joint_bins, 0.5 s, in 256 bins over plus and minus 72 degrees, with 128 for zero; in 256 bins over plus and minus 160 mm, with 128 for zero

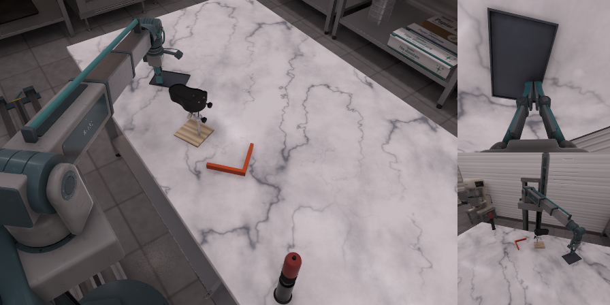R joints -48 78 181 181 0 -78 -96, 583 601 26, 0 1 -100, -58 -81 -1, 3. Torso joints 691. Base. Camera 136 -548 972, 37 54 -76, 82 -57 0

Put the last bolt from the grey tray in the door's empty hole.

128 127 128 128 128 129 128 18 128 128 128 128
